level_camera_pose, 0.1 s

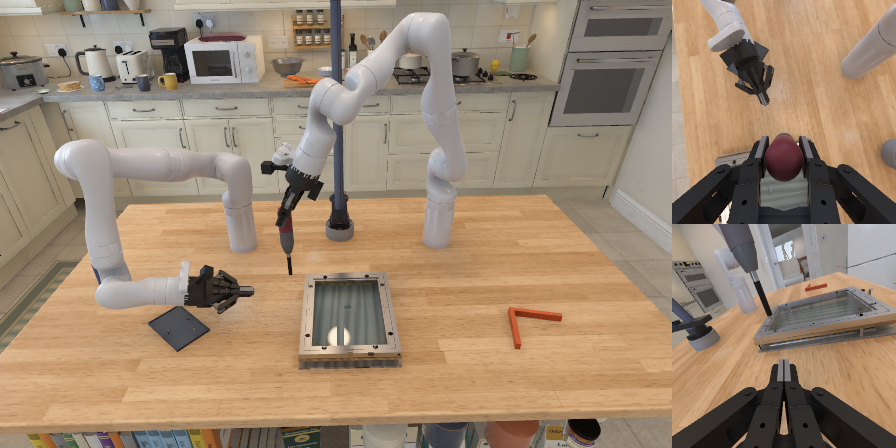R -254 716 845, 95 21 22, 16 29 -94, 0. L -135 507 886, -42 90 7, 18 1 98, 34. Camera 798, -1 52 86, 100 2 0
R437679461595521522516529406000 L466627471458590507518501598034

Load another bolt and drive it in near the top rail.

R434678460593529522505550413000 L474631474458590512527500596000
